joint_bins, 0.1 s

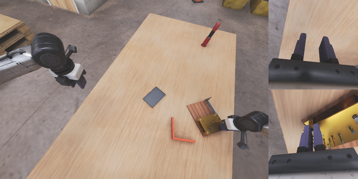R joints 6 87 -39 109 76 -60 27, 335 -524 57, 0 0 -100, 7 100 0, 6. L joints 94 55 -85 118 96 -97 -124, 451 251 319, 0 1 -100, -12 -99 -1, 32. Torso joints 334. Base. Head 2 62. Camera 224 2 704, 47 2 -88, 3 -100 0

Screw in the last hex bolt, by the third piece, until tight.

127 128 129 128 129 128 172 15 128 128 128 128 128 128 128 87 128 128 128 128 128 128
